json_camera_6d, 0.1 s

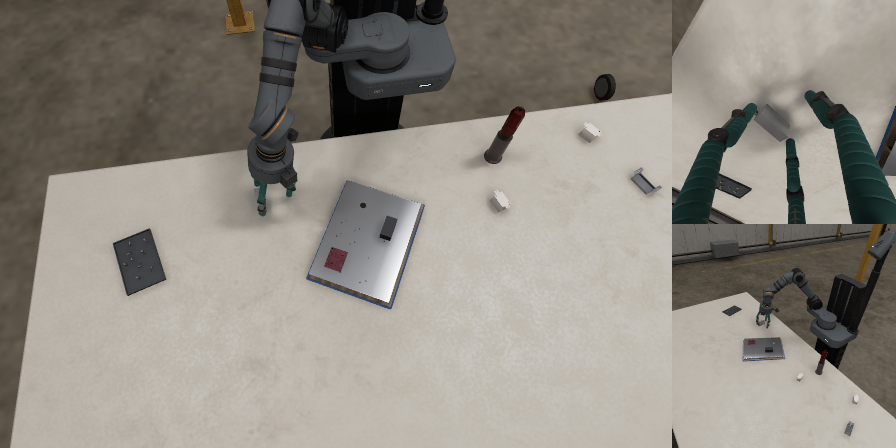R -169 -73 1093, -15 43 89, 96 -15 23, 85. Base. Camera 1002, -2 -40 -92
{"arm": {"position": [-0.169, -0.073, 1.093], "rotation": [-0.234, -0.890, 0.392, 0.961, -0.149, 0.235], "gripper": 0.085}, "base": [0.000, 0.000, 0.000]}

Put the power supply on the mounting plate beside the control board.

{"arm": {"position": [-0.169, -0.070, 1.097], "rotation": [-0.235, -0.889, 0.393, 0.960, -0.149, 0.236], "gripper": 0.062}, "base": [0.000, 0.000, 0.000]}
